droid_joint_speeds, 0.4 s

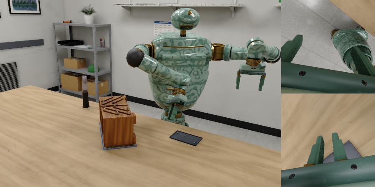R joints 107 21 -120 123 -161 117 143, 452 -155 124, 47 -39 -79, -87 -33 -36, 18. L joints 101 53 -76 112 144 -130 87, 455 249 273, -1 0 -100, -34 -94 0, 100. Torso joints 281. Base. Camera 1534 -492 626, -94 15 -32, 16 99 2

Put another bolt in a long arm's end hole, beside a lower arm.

[-0.18, -0.99, -0.30, -0.68, 0.32, 0.06, -0.45, 0.79, 0.02, 0.00, 0.00, 0.00, 0.02, -0.01, 0.01, 0.09, -0.005, 0.000, 0.000, 0.000]
